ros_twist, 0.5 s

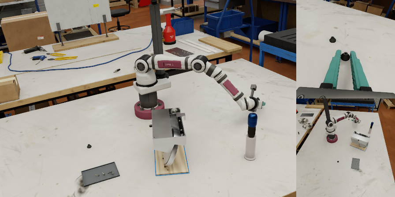R 278 532 30, -45 79 -42, 87 50 -1, 21. Camera 1382 -471 818, -85 29 -45, 37 92 -10

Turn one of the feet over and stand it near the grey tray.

twist: {linear: {x: 0.011, y: -0.141, z: 0.129}, angular: {x: -0.32, y: 0.12, z: -0.10}}
gripper: {position: 0.000}
